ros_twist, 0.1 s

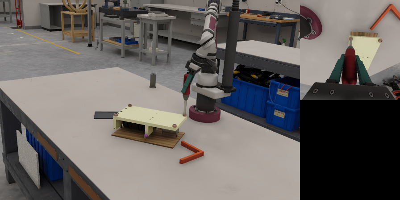R 251 108 227, 17 -30 -94, 87 50 0, 33. Camera 1306 1280 699, -56 -77 -32, -81 58 4

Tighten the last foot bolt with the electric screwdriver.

twist: {linear: {x: 0.000, y: 0.000, z: 0.000}, angular: {x: 0.00, y: 0.00, z: 0.00}}
gripper: {position: 0.000}
